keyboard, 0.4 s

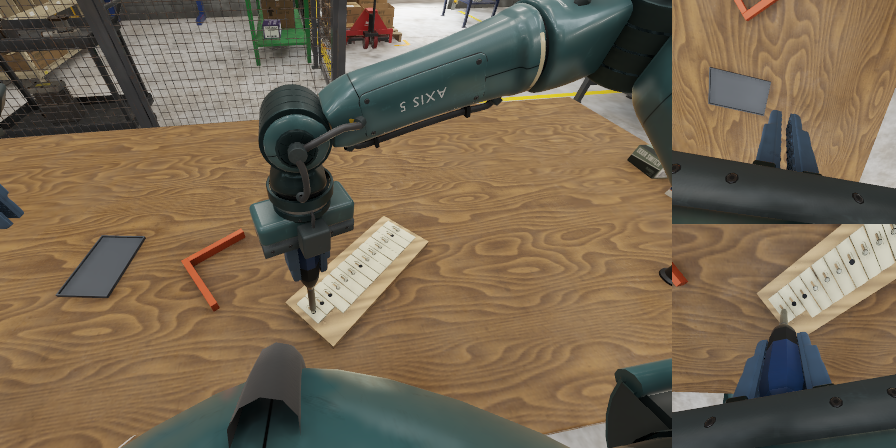R -38 340 245, -1 100 0, 91 0 41, 28. L -398 244 251, 1 100 0, -2 0 -100, 7. Base. Camera 488, 0 72 69, 100 0 0

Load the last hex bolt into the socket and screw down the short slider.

R> s1 x28
